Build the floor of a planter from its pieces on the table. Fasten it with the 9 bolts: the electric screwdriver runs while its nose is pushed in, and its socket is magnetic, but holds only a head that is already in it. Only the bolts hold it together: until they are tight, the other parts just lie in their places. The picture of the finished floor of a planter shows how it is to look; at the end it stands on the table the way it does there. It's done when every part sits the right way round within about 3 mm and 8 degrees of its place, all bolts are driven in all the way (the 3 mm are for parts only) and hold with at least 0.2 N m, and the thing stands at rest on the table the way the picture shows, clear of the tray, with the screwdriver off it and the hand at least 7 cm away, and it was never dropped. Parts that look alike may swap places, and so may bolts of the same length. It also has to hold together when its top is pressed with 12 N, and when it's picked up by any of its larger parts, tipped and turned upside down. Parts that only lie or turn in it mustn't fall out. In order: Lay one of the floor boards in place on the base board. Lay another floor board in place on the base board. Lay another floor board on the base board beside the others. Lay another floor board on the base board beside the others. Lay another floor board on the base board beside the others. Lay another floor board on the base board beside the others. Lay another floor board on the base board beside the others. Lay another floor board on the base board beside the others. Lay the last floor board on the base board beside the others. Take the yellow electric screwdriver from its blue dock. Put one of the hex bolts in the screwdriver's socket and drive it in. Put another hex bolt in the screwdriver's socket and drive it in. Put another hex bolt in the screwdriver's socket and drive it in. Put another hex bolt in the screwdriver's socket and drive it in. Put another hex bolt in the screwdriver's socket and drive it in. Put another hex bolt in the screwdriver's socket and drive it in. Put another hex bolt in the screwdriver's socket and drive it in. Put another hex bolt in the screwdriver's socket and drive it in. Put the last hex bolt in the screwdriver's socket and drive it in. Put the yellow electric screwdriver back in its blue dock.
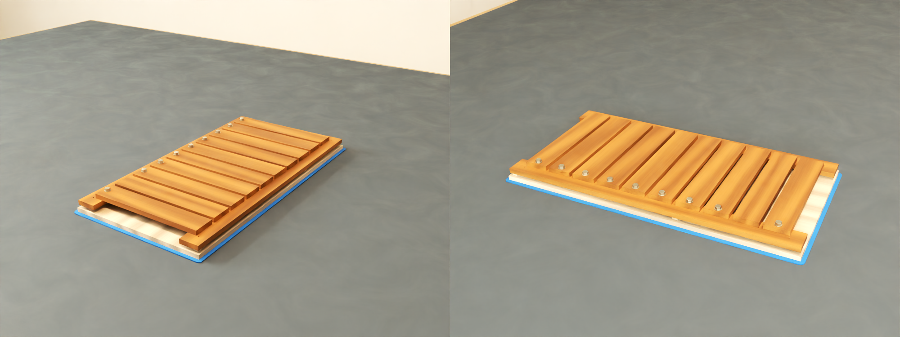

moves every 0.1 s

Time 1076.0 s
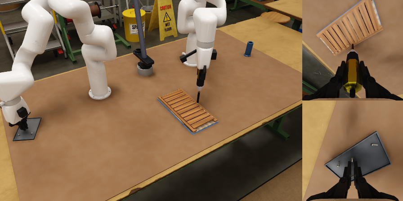C540 R342723458499600500548500588006e408596503 L554678502501600500498500600033e561590605

R500507500
R500505500 L500500500
R499504501 L500501500
L500503500
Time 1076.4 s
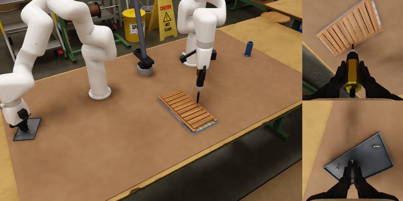C540 R342725458499600500548500588006e408596501 L554679502501600500498500600033e561590604

R500501500500501500500 L500503500
hold
R500501499
hold
hold
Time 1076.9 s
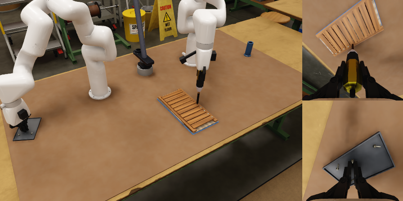C540 R342726458499600500548500588006e408597501 L554680502501600500498500600033e561590604

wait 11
R500500500500500500495
L500501499
L500503499
L500503500
